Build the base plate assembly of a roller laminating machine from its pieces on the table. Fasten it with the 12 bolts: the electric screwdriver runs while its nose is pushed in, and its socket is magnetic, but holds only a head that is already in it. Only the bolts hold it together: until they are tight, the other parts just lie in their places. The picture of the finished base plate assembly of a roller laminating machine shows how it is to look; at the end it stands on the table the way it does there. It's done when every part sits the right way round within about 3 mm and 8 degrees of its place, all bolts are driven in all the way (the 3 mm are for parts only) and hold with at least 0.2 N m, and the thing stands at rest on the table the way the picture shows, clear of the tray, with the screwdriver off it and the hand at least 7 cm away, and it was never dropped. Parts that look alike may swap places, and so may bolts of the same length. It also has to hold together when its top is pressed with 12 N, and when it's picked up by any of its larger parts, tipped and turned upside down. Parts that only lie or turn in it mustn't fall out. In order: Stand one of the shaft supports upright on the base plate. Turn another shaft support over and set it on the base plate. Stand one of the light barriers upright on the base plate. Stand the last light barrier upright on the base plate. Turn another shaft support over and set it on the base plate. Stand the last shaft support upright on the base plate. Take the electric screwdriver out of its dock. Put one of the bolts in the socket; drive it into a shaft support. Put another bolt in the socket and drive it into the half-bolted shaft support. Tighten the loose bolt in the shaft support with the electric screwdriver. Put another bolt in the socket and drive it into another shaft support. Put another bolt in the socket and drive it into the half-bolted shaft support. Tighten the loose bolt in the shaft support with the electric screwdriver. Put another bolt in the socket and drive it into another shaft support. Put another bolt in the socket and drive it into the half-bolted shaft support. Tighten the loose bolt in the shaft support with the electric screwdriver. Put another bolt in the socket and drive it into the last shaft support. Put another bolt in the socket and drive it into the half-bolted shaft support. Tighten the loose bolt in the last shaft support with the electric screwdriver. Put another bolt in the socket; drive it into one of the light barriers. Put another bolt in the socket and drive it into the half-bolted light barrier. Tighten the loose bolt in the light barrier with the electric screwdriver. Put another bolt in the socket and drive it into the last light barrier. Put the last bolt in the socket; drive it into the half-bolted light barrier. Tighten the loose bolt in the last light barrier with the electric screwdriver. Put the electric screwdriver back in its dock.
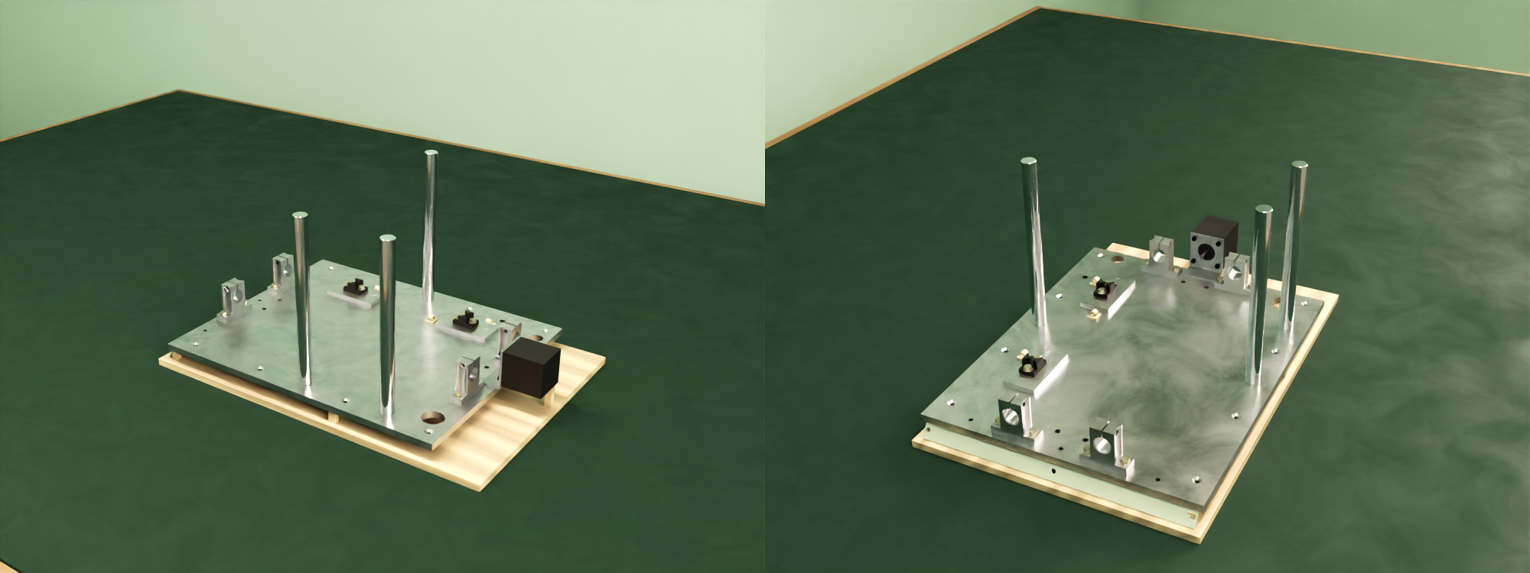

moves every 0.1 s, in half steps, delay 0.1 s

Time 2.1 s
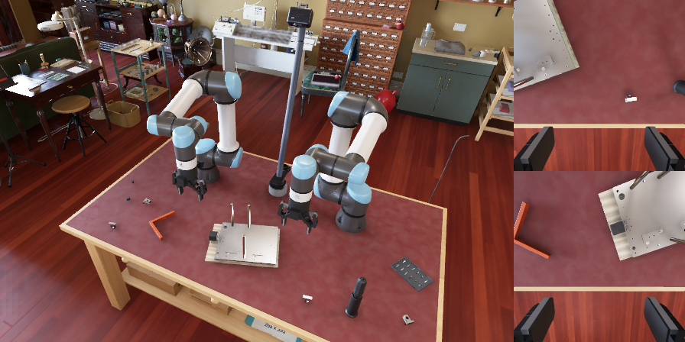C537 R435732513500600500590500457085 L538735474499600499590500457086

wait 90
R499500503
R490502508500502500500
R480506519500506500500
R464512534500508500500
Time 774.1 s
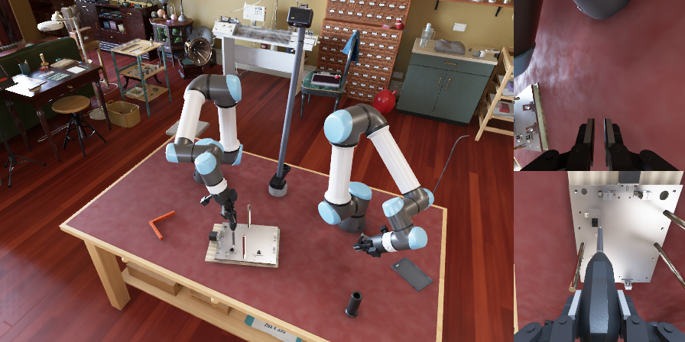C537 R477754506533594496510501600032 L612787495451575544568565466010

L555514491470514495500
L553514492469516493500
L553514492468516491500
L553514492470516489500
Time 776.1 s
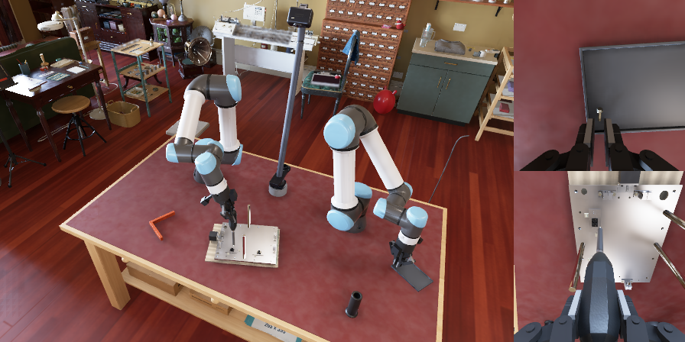C537 R477754506533594496510500600032 L656804488500600500545500411010

hold
hold
hold
L500502500
hold
L500500500
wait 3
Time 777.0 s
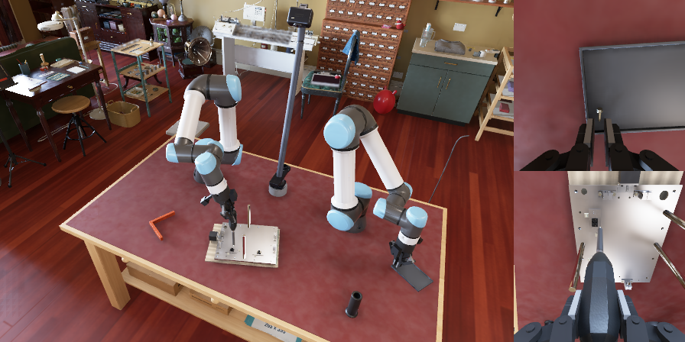C537 R477754506533594496510500600032 L656804488500600500546500411010

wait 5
R498498494
R498500490
R499502487
R499500487
R499502492
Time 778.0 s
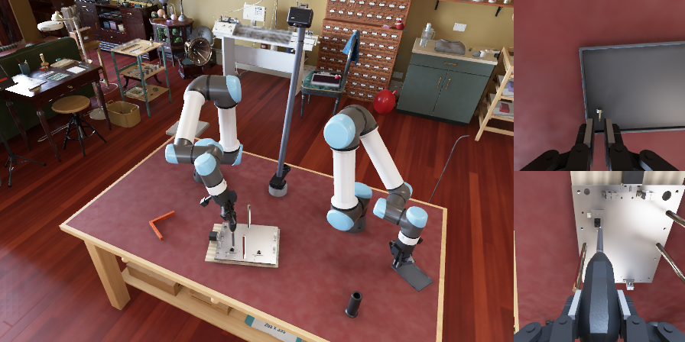C537 R477754504533594496510500600032 L656804488500600500546500411010

R499504496
R499504498
R500504500
R500504500
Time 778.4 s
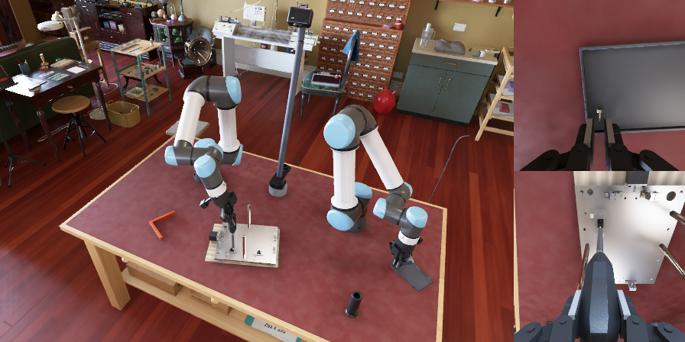C537 R477755503533594496510500600032 L656804488500600500546500411010

R500504500
R500504500
R500506500
hold
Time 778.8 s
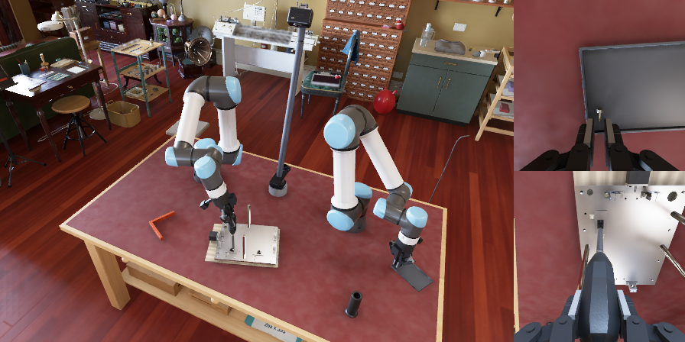C537 R477756503533594496510500600032 L656804488500600500546500411010

hold
hold
hold
hold
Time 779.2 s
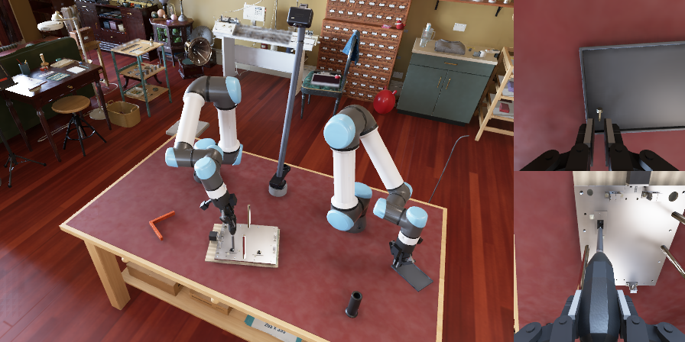C537 R477757503533594496510500600032 L656804488500600500546500411010

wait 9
R499500498
R499502498
R500504500
R500506500
R500504500
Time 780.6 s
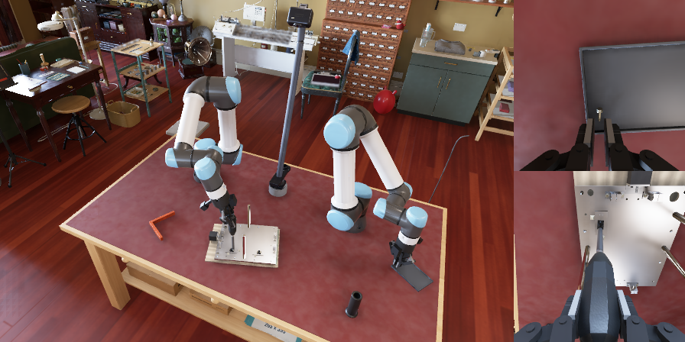C537 R477758503533594496510501600032 L656804488500600500546500411010

hold
hold
hold
hold
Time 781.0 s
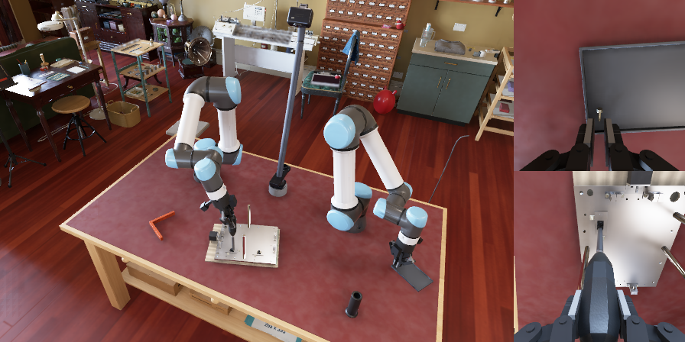C537 R477758503534594496510500600032 L656804488500600500546500411010

R500500500
R500504500
R500506500
R500510500
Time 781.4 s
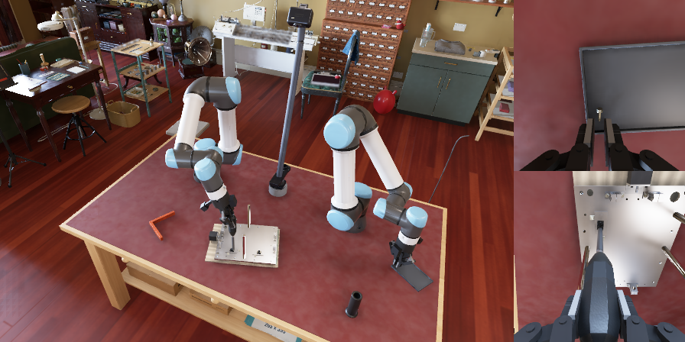C537 R477758503533594496510500600032 L656804488500600500546500411010

R500510500
hold
hold
hold
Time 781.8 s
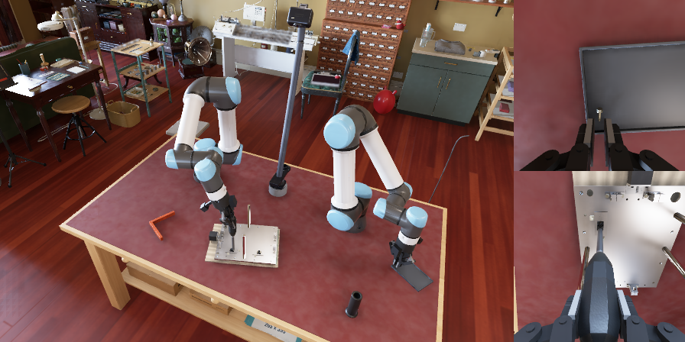C537 R477759503534594496510500600032 L656804488500600500546500411010

hold
hold
hold
hold
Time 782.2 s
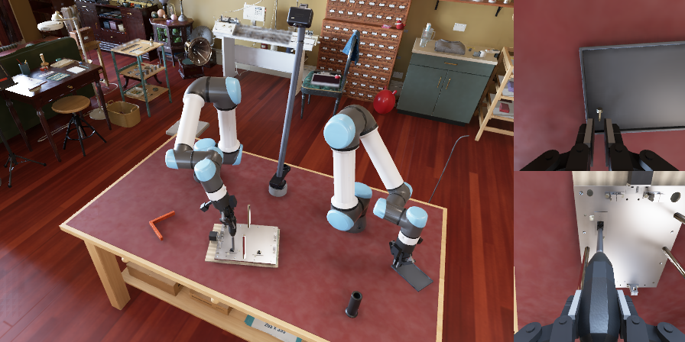C537 R477759503534594496510500600032 L656804488500600500546500411010

hold
hold
hold
hold
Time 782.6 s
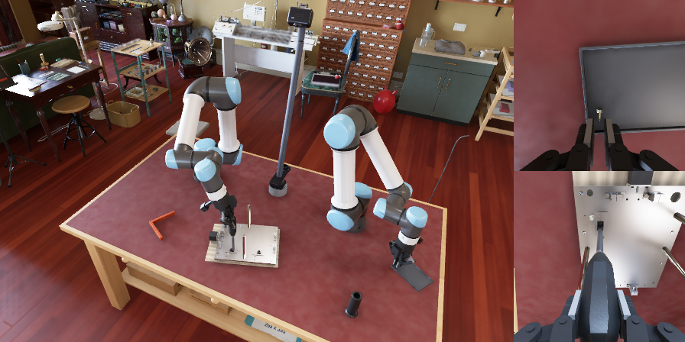C537 R477759503534594496510500600032 L656804488500600500546500411010

hold
hold
hold
hold
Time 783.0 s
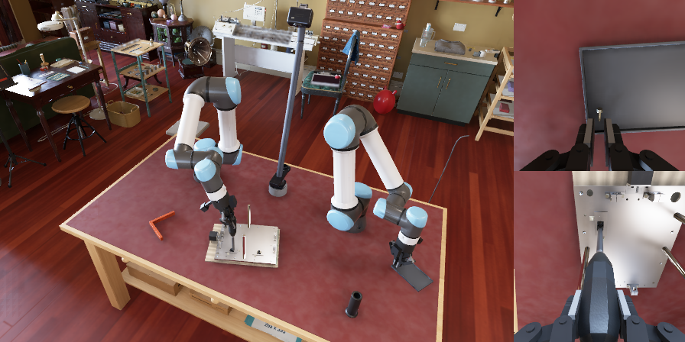C537 R477759503534594496510500600032 L656804488500600500546500411010

hold
R500506500
hold
hold
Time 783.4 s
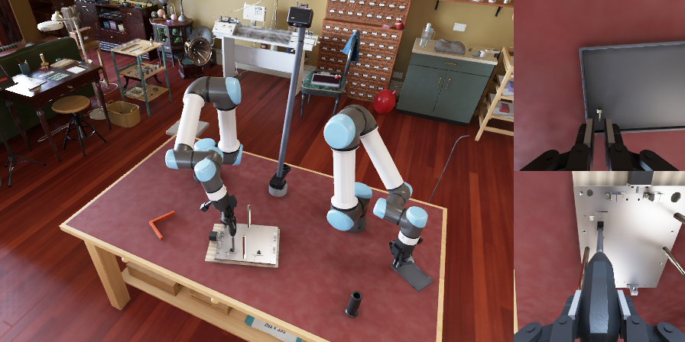C537 R477759503534594496510500600032 L656804488500600500546500411010

hold
L500500500499500503500
L500500500496498506500
L502500499494494511500
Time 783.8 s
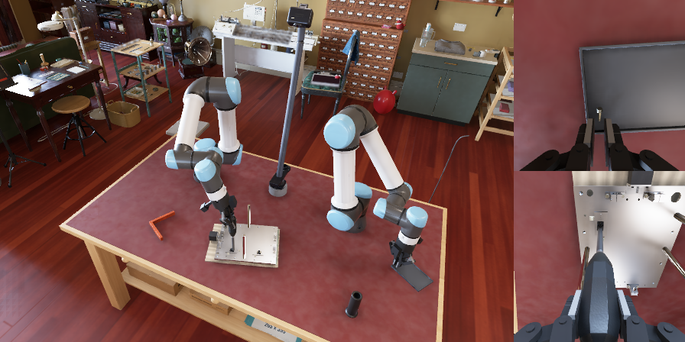C537 R477759503534594496510500600032 L656804488500600500545500411010

L502502499490490519500
L502502499487488522500
L502504499487490520500
L502508499491494515500
